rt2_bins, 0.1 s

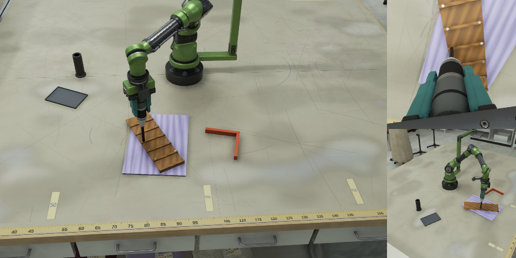R 441 -175 176, 0 0 -100, -43 91 0, 37. Camera 1506 -97 1079, -73 7 -68, 8 100 2

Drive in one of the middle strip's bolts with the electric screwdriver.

0 128 128 128 128 128 128 255
